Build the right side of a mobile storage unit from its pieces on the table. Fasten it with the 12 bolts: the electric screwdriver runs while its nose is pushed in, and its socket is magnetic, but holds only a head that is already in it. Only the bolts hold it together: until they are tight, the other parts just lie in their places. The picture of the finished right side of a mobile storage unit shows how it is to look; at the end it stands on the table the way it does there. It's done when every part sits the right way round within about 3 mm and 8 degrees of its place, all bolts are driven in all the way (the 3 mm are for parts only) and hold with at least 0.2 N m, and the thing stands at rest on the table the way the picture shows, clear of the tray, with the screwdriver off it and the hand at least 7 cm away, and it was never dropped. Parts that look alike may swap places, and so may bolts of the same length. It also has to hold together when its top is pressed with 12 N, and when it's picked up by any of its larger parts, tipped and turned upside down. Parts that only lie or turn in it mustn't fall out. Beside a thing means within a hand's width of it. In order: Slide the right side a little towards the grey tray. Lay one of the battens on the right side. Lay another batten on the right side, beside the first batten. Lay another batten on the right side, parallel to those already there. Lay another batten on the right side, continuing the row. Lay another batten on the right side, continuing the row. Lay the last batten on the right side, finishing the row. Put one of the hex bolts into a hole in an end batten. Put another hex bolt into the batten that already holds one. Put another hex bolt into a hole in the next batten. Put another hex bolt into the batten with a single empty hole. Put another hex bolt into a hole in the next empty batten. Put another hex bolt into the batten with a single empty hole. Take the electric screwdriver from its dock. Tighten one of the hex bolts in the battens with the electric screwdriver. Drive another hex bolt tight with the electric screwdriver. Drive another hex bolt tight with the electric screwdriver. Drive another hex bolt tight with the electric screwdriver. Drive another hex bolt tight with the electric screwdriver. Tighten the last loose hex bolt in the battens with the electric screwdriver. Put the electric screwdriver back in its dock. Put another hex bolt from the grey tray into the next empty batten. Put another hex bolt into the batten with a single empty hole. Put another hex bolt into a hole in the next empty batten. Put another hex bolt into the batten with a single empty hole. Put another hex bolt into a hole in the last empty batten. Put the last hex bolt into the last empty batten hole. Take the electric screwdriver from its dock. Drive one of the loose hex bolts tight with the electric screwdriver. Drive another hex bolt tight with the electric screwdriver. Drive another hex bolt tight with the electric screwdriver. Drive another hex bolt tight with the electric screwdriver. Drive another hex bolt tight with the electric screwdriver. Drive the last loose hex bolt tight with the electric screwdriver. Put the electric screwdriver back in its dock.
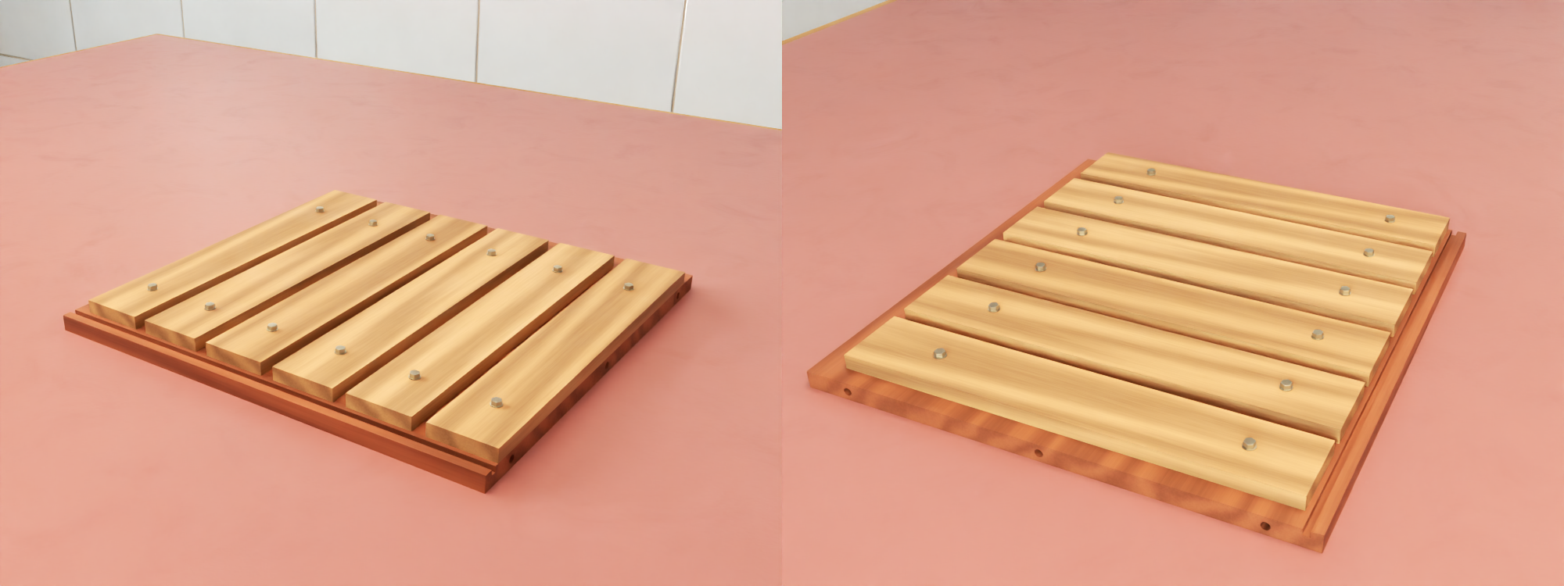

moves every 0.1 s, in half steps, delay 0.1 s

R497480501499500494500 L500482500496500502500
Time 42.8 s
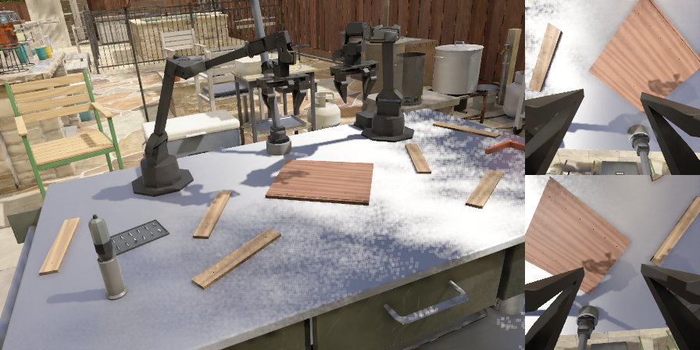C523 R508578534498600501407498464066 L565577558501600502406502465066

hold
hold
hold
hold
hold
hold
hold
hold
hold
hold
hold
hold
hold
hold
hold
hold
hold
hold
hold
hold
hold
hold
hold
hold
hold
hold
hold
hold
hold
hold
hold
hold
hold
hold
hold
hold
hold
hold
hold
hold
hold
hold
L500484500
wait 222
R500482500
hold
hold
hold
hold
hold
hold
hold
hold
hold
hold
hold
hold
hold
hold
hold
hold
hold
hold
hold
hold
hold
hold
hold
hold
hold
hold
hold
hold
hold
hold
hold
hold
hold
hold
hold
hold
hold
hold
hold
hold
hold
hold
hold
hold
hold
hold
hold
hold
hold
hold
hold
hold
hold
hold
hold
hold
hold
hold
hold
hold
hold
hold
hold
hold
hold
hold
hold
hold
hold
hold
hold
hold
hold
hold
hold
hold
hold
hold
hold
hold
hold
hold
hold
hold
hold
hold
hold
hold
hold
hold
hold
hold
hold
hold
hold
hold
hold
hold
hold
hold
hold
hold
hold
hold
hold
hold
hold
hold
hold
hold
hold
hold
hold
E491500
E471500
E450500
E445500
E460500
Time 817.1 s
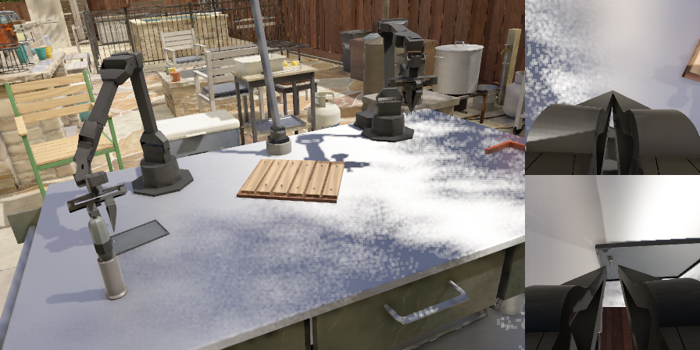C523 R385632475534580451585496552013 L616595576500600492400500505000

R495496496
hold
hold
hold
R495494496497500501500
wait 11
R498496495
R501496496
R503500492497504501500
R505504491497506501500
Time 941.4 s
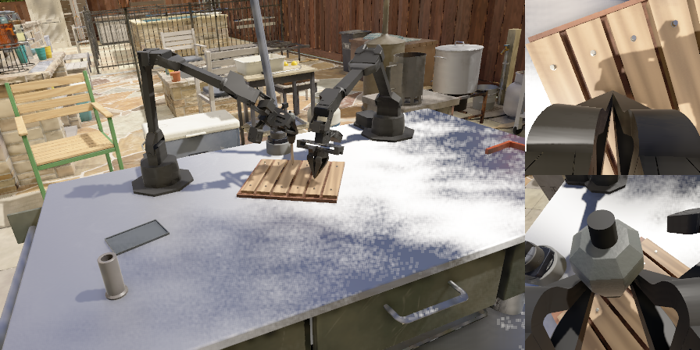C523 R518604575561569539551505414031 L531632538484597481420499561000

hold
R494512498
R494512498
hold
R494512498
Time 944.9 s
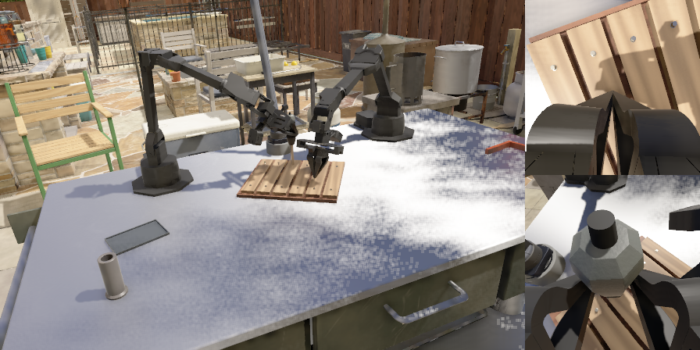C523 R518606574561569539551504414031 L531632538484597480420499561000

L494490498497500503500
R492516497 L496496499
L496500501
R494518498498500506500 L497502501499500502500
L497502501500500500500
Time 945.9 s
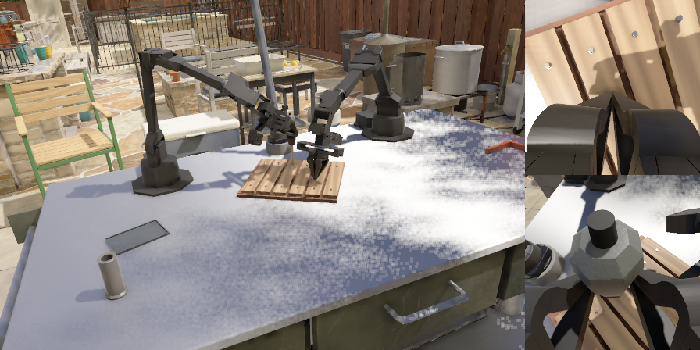C523 R518606574561569539550504414031 L531634538484597481420499561000

hold
hold
hold
hold
hold
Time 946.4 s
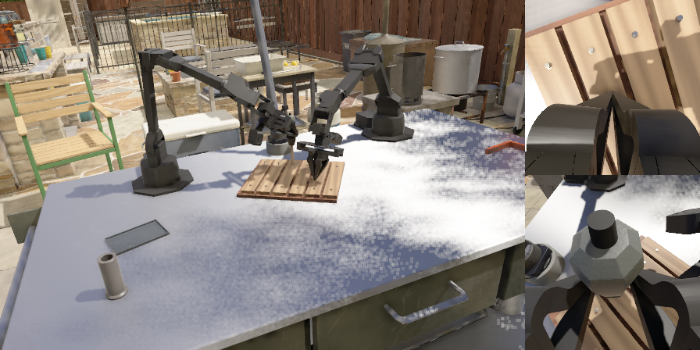C523 R518606574561569539550504414031 L531634538485597480420500561000

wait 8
R494514498 L498502506
R494512498499498504500
R496506499
R498498499499500502500
R501492498500500500500
R503486499
R504480499499500496500
R509474499
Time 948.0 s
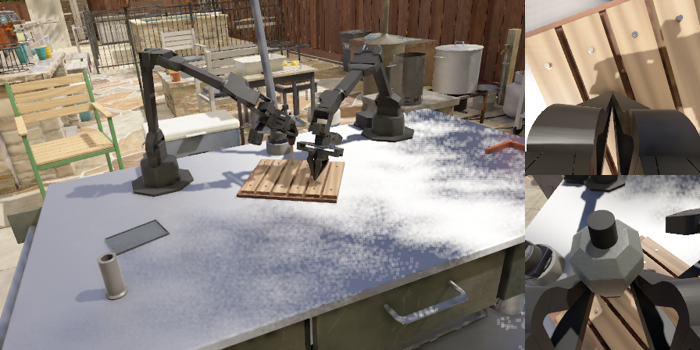C523 R518606574561569539550505414031 L531634538485597480420500561000

R509468499500502494500
R511462498501502492500
R512454496500502489500
R512446496500502487500
R512436496
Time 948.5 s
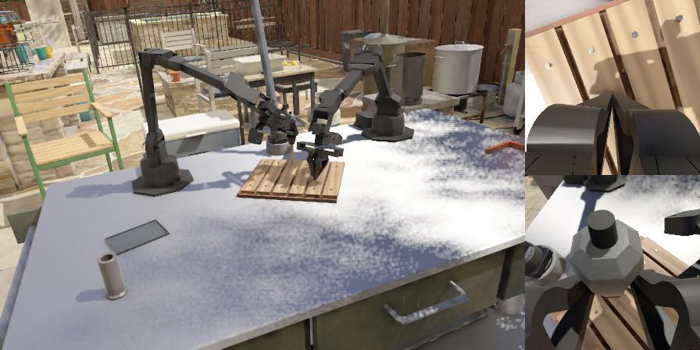C523 R518605574561569539550505413031 L531634538485597480420500561000

R510426497
R496418499502500488500 L496500505
R482420504502498488500 L496496505500500500500
R462426512500494487500 L494484500497500501500
R446440519500492489500 L491470497496500505500
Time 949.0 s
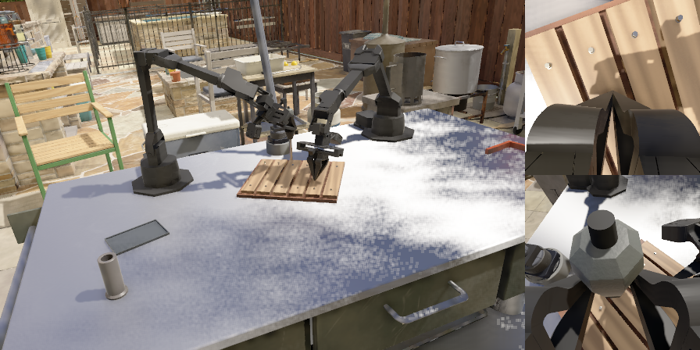C523 R517599575561568540551505414031 L531634538485597480420500561000

R444462520 L489460494494500506500
R453480517500494494500 L487450493
R470494513501496496500 L488446492493500508500
R487500508501498498500 L486442491
R494498504 L485440488
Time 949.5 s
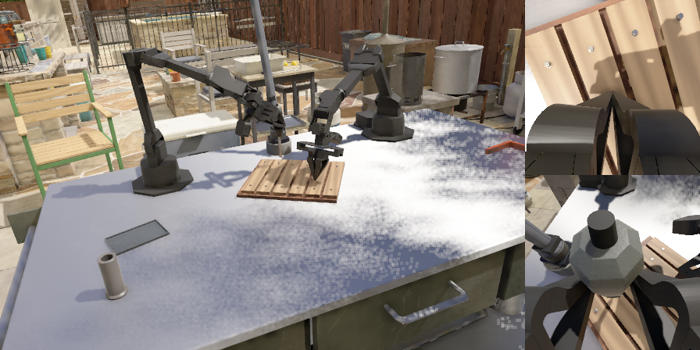C523 R507598578559568543554506416031 L531634538485597481420499560000

R502492501
hold
hold
hold
hold
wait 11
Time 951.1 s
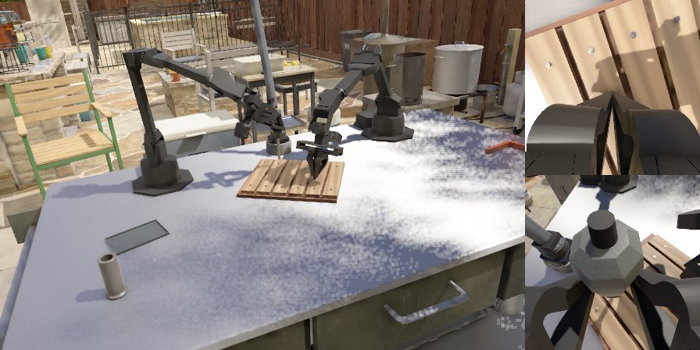C523 R507600578559569543554506416031 L531633538485597481420499560000

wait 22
R506486500500502494500
R506488500
R504492499
R504494501
R502498501
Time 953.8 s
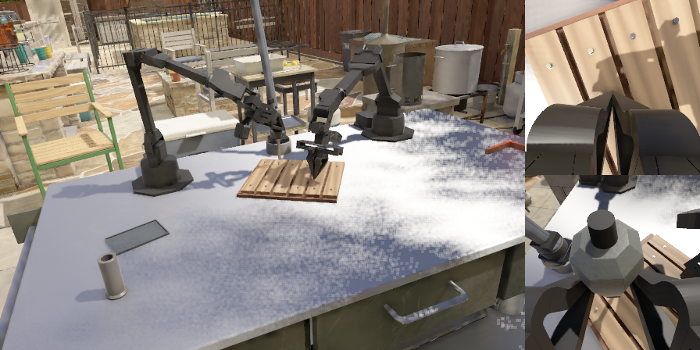C523 R507600578559568542554505416031 L531633538485597481420499560000

R502498501
R501500503
R501498503
R499498502
R499496502 L489448490
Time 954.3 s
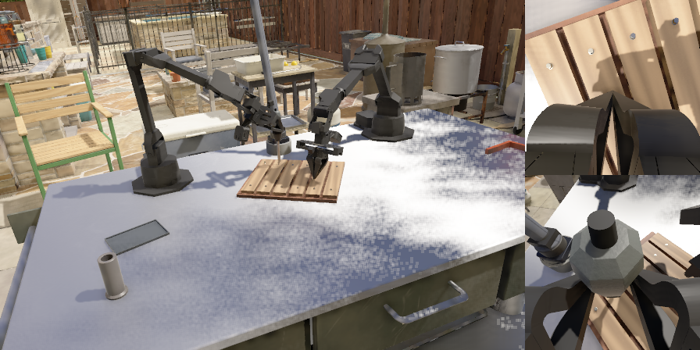C523 R506602578560568542554505416031 L531633538485597481420499560000

R502494501
hold
hold
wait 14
R506488500
R509484499
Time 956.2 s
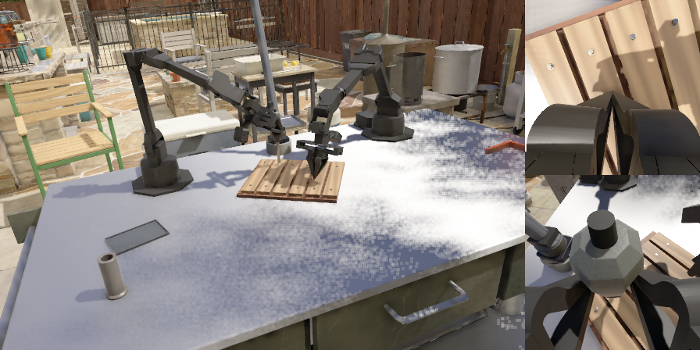C523 R506603578560568542554505416031 L531632538484597481420499560000

hold
R509486499501500498500
R504488499
R500488500
R498490499
R496490501499500497500
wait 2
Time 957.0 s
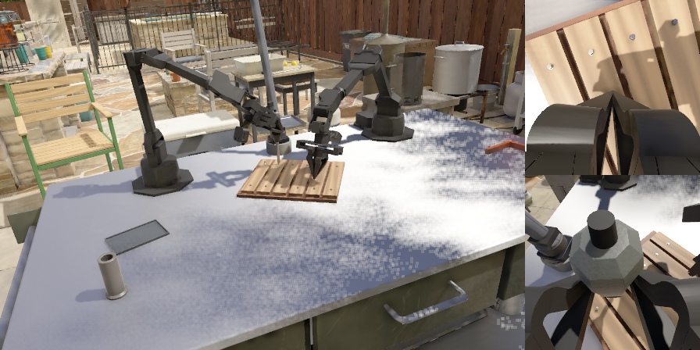C523 R506603578559568543554505416031 L531632538484597481420499560000

R500488500
R504488499
R509486499
hold
hold
hold
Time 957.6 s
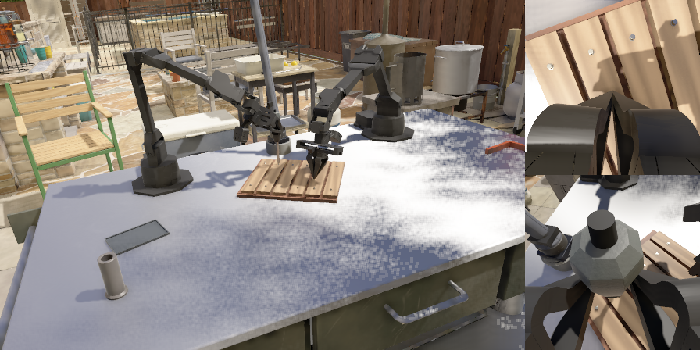C523 R506603578559569542554505416031 L531632538484597481420499560000

R504488499
R500490500
hold
R498492499
hold
hold
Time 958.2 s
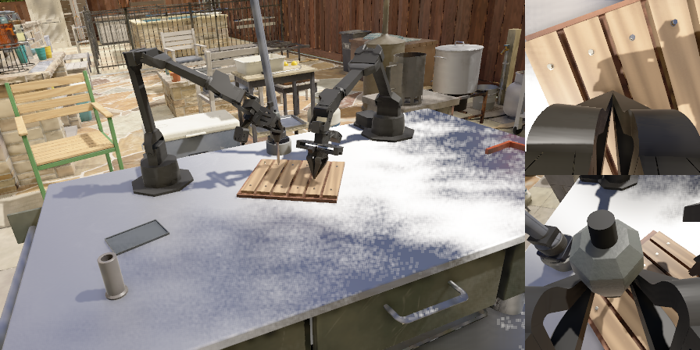C523 R506603578559568542554505416031 L531632538484597481420499560000

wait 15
R498494499
R498496499500500500500
R498500499
R498502499499500502500
R498504499
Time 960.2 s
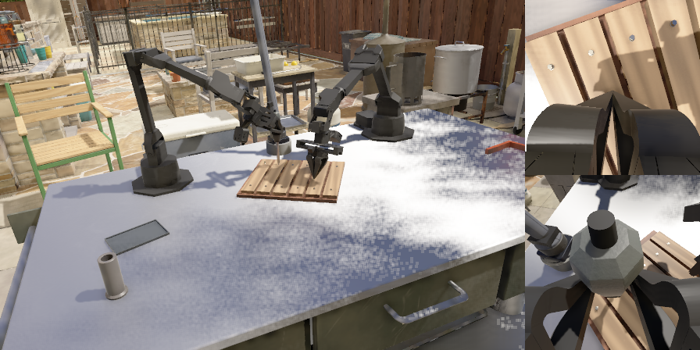C523 R506603578559568542554505416031 L530632538484597481420499560000

R496506499
R496508499
hold
hold
R496508501
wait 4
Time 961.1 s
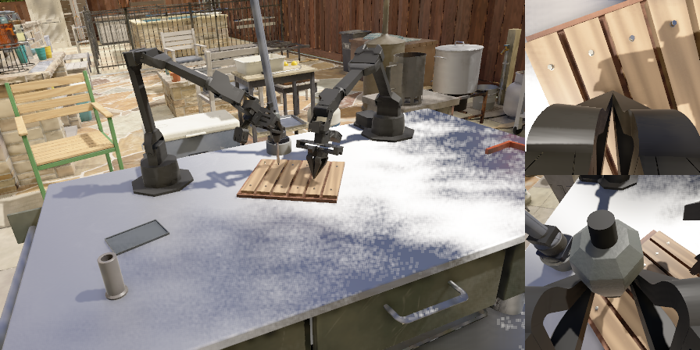C523 R506603578560568542554505416031 L530632538484597481420499560000

hold
hold
hold
hold
hold
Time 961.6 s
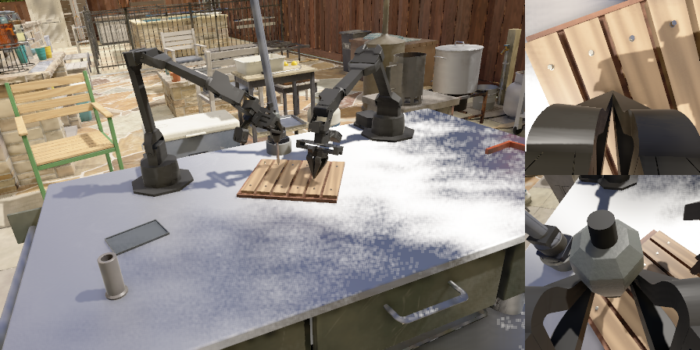C523 R506603578560568542554505416031 L530632538484597481420499560000

hold
hold
hold
hold
hold
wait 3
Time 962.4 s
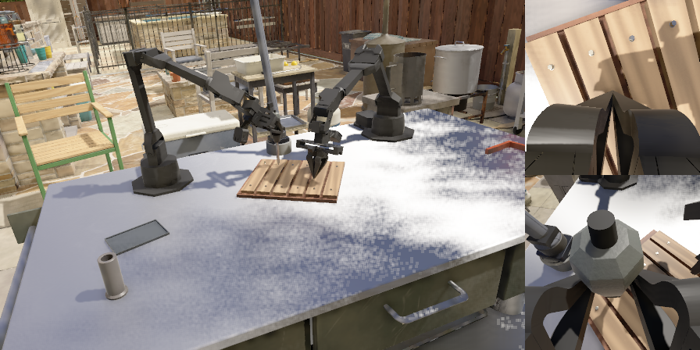C523 R506603578560568542554505416031 L530632538484597481420499560000

hold
hold
R498506499 L488452492
hold
hold
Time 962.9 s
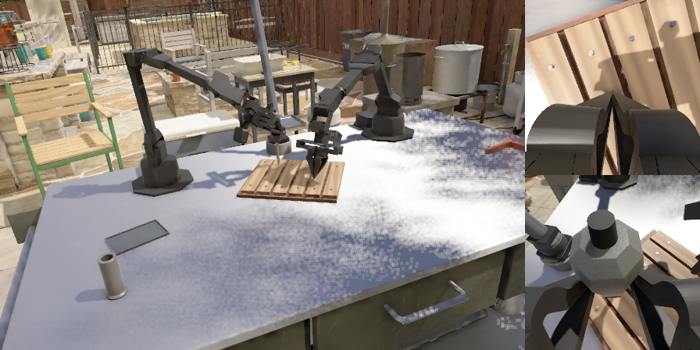C523 R506603578560568542554505416031 L530632538484597481420499560000

R498508499 L486452491
hold
R498510499
hold
R498510499
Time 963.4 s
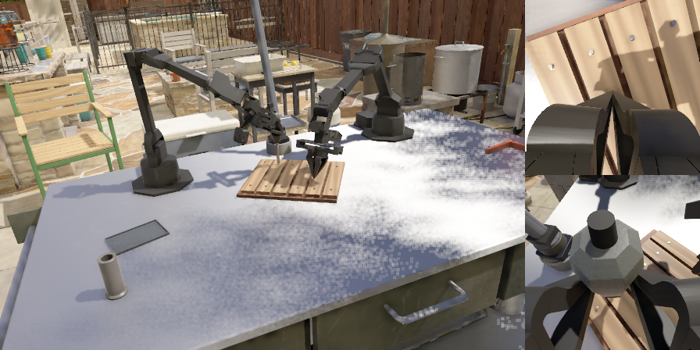C523 R506604578559568542554505416031 L531632538484597481420499560000

hold
hold
R496508499
hold
R498508499
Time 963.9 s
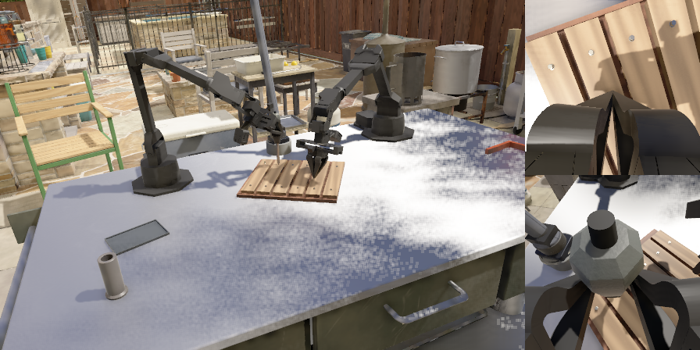C523 R506604578559568542554505416031 L530632538484597481420499560000

R498508499
R498510499
hold
hold
hold
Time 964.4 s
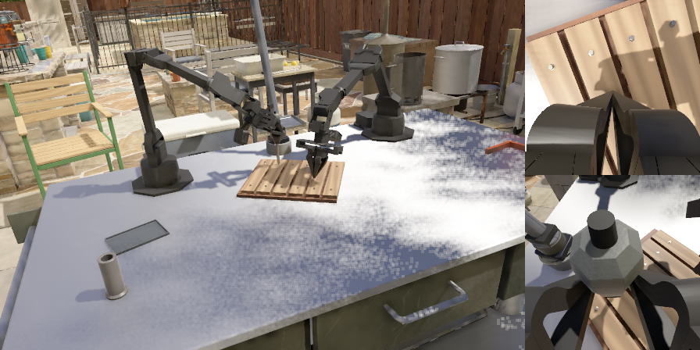C523 R506605578559568542554505416031 L530632538484597481420499560000

hold
R496510499
hold
hold
hold
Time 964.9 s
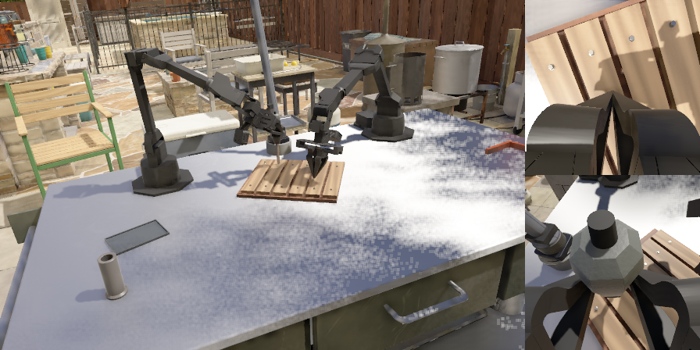C523 R506605578559568542554505416031 L530632538484597481420499560000

R496510499
hold
hold
R498510499
hold
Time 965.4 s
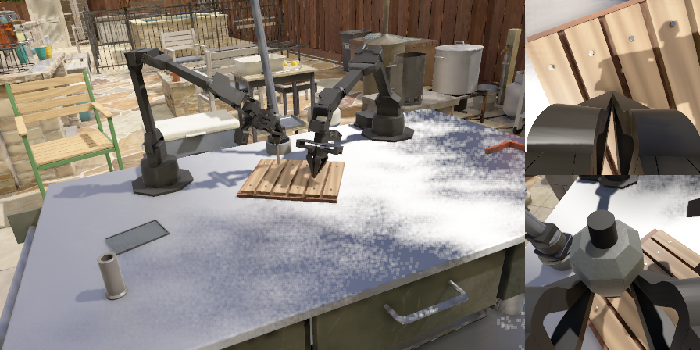C523 R506605578559568542554505416031 L530632538484597481420499560000

R496512499
hold
hold
hold
hold
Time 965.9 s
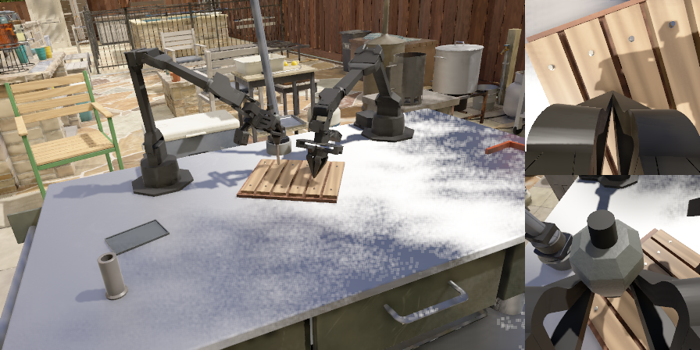C523 R506605578560568542554505416031 L530632538484597481420499560000

R497512501
hold
hold
R497512501
hold
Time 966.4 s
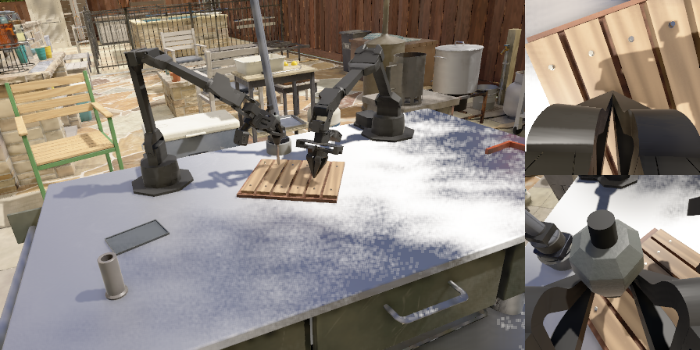C523 R506606578560568542554505416031 L530632538484597481420499560000

R496512501
hold
R496512501
hold
hold
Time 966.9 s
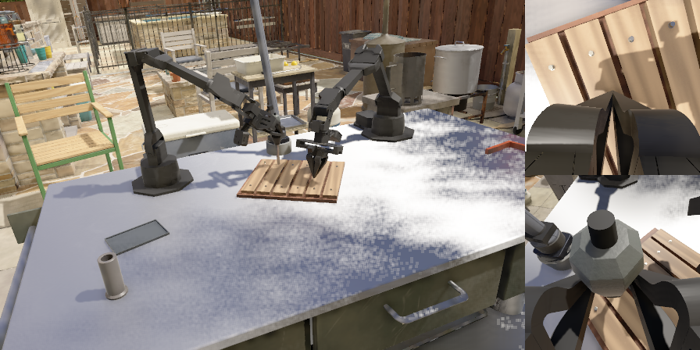C523 R506606578560568542554505416031 L530632538484597481420499560000

R496512501
R496514501
hold
hold
R496514499 L490464492
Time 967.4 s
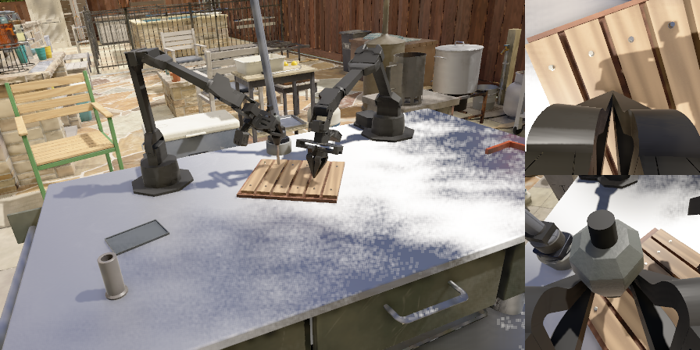C523 R506606578560568542554505416031 L530632538484597481420499560000

L493480495494500504500
L494490498497500503500
L497496501
L497500501
R496514501 L497502501499500502500
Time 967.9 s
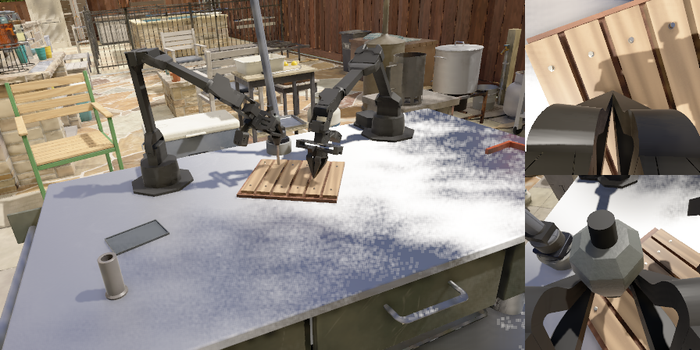C523 R506606578560568542554505416031 L530632538484597480420499560000

L497502501500500500500
R496514499499500504500 L499504504
L499502504500500500500
L499504504
L499504504501500498500
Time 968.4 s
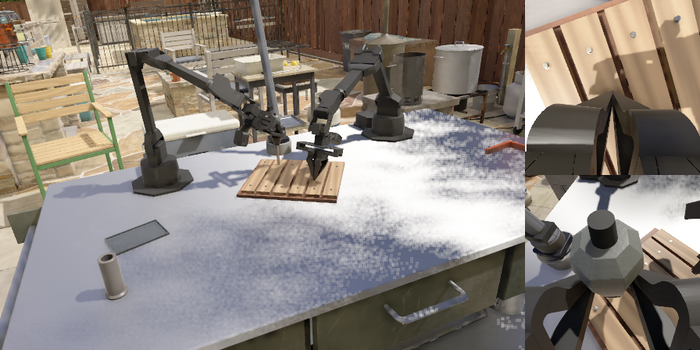C523 R506606578560568542554505416031 L530634538484597480420499560000

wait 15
R496512499 L500504506
R498506499497500501500
R500500500500500500500
R504492499
R507486498501500498500
R511478500499500496500
R513474498500502494500
R513470498501502492500
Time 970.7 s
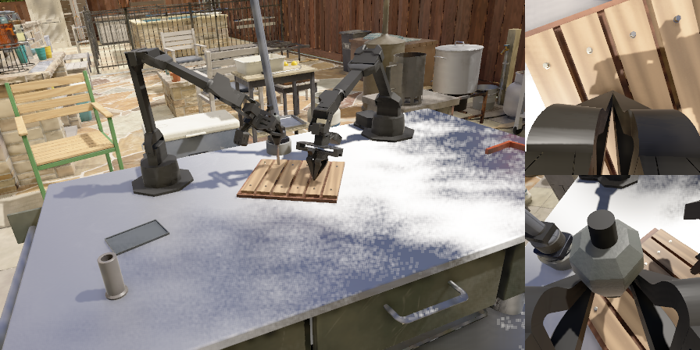C523 R506606578560568543554505416031 L530634538484597480420500560000

R515464499
R515456501501502490500
R516450502500502487500
R514442503
R511432504500500487500
